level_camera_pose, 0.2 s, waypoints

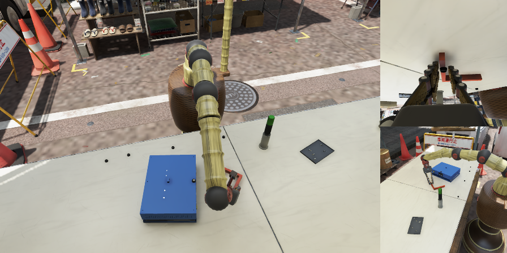R 155 929 538, 33 77 55, -86 0 51, 23. Base. Camera 961, -3 70 71, 100 4 0
R539732384533577555414500551023 B500500500

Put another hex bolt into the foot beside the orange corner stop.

hold
